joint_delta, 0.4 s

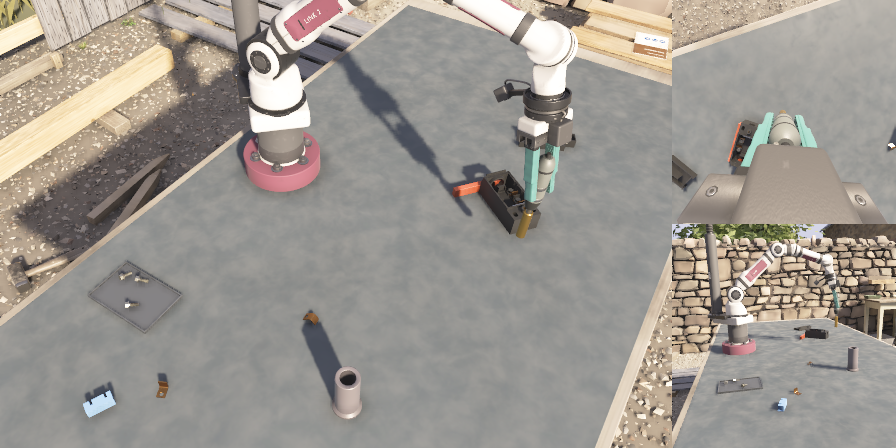R joints 40 41 67 -28 71 12, 400 -373 207, 9 -23 -97, -93 -37 1, 30. Camera -66 -1007 880, 13 67 -73, 98 -18 0

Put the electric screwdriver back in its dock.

R606521453493525470470
